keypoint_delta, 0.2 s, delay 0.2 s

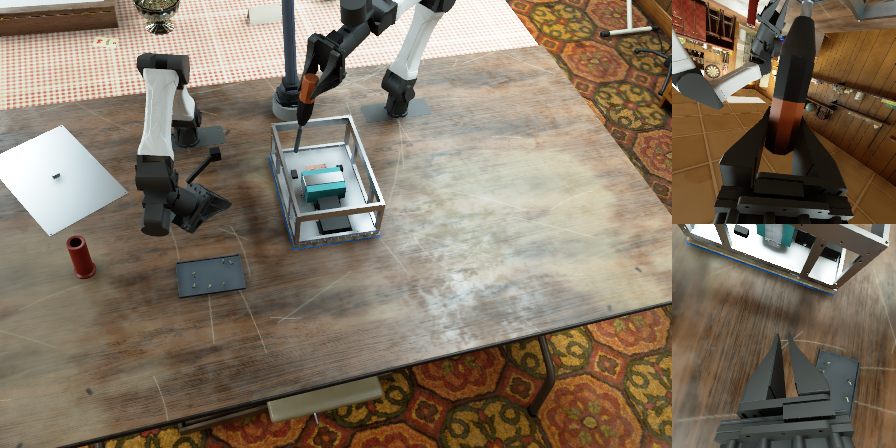R -145 1219 1025, 63 75 21, 60 -29 -75, 11. L 27 1008 1186, -60 21 -77, 79 5 -61, 34. Camera 2071, 7 78 63, 100 -9 0

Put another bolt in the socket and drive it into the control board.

R502507475468522491478519503 L511545503497524512513529500
